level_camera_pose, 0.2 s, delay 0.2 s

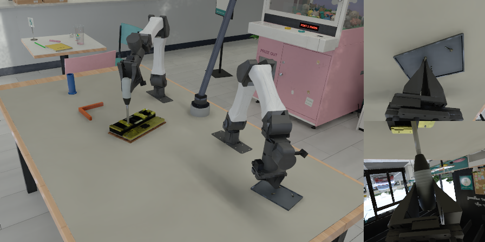R -219 522 1306, -22 49 -84, 97 0 -26, 37. L 350 703 904, -1 100 2, 22 2 -98, 2. Camera 723, 1 45 89, 100 -3 0
R445631577478549416597500474037 L588676476499600502522502402002

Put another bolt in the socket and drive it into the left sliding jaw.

R445630577478549416597500474027 L584670477496600501527502404000
